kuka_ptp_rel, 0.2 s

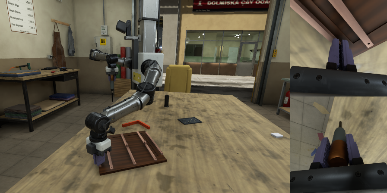R joints 103 13 -89 127 107 -96 24, 301 -10 1022, 0 -21 -98, -100 0 0, 30. L joints 55 61 -52 37 75 -81 8, 484 725 792, 0 0 -100, -59 81 0, 5. Torso joints 268. Base. Camera 529 1366 1235, -35 -90 -25, -94 35 2

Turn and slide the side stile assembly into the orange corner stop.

R: GRIP(0.2)
L: GRIP(0.3)
